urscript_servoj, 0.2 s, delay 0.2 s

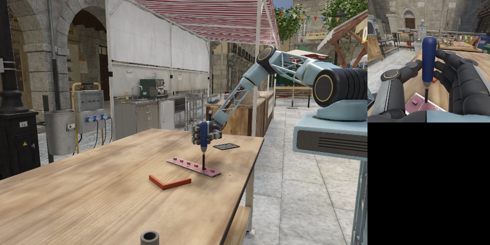R joints 52 71 39 104 30 79 -54, 563 41 935, -27 96 2, 96 27 0, 25, tips 0 -26 175, 30 23 178, 0 22 178, -30 22 178. Torso joints 514. Base. Camera 82 1012 1177, 51 -84 -16, -86 -52 0
servoj([0.9108, 1.2357, 0.6889, 1.8156, 0.5316, 1.3736, -0.9452])
rq_move(213)
set_thumb([0.000, -0.026, 0.175])
set_index([0.030, 0.023, 0.178])
set_middle([0.000, 0.022, 0.178])
set_ring([-0.030, 0.022, 0.178])
set_torso([0.514])
set_base([0.000, 0.000, 0.0000])

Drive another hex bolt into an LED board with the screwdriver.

servoj([0.9096, 1.2301, 0.6938, 1.8242, 0.5372, 1.3673, -0.9444])
rq_move(238)
set_thumb([0.000, -0.002, 0.166])
set_index([0.030, 0.009, 0.174])
set_middle([0.000, 0.009, 0.173])
set_ring([-0.030, 0.009, 0.174])
set_base([0.000, 0.000, -0.0001])
